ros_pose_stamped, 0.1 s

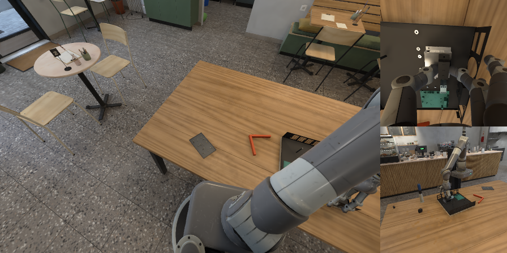R 301 -463 72, -3 0 -100, -99 16 3, 19, tips 0 -23 176, 30 95 176, 0 20 178, -30 94 176. Base. Head 12 56. Camera 10 171 798, 55 12 -83, 21 -98 0
pose: {position: {x: 0.3010, y: -0.4632, z: 0.0720}, orientation: {x: 0.646, y: -0.763, z: -0.010, w: 0.008}}
gripper: {position: 0.0191}
thumb: {thumb_x: 0.0000, thumb_y: -0.0226, thumb_z: 0.1757}
index: {index_x: 0.0303, index_y: 0.0947, index_z: 0.1762}
middle: {middle_x: 0.0000, middle_y: 0.0199, middle_z: 0.1780}
ring: {ring_x: -0.0303, ring_y: 0.0944, ring_z: 0.1762}
base: {forward: 0.0000, left: 0.0000, turn_left: 0.000}
head: {pan: 0.209, tilt: 0.977}

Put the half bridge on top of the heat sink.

pose: {position: {x: 0.3011, y: -0.4633, z: 0.0699}, orientation: {x: 0.646, y: -0.763, z: -0.010, w: 0.008}}
gripper: {position: 0.0046}
thumb: {thumb_x: 0.0000, thumb_y: -0.0177, thumb_z: 0.1743}
index: {index_x: 0.0303, index_y: 0.0940, index_z: 0.1763}
middle: {middle_x: 0.0000, middle_y: 0.0107, middle_z: 0.1752}
ring: {ring_x: -0.0303, ring_y: 0.0949, ring_z: 0.1765}
base: {forward: 0.0000, left: 0.0000, turn_left: -0.001}
